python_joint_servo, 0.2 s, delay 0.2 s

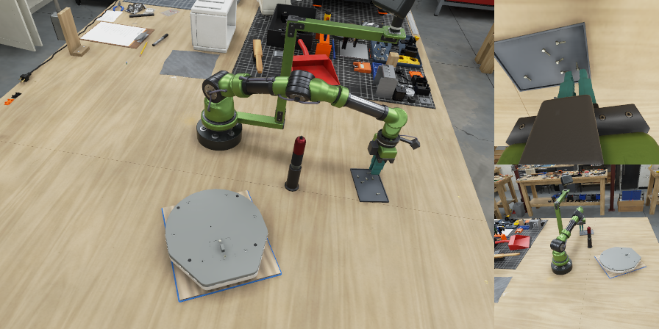R joints -63 64 42 57 -64 84 154, 82 565 30, 0 0 -100, -98 -19 0, 12. Camera 1027 251 896, -71 -10 -70, -18 98 5
arm.servo_j([-1.103, 1.125, 0.728, 0.995, -1.113, 1.458, 2.695])
arm.gripper.move(0.012)

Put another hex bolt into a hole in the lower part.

arm.servo_j([-1.084, 1.159, 0.790, 1.009, -1.186, 1.455, 2.720])
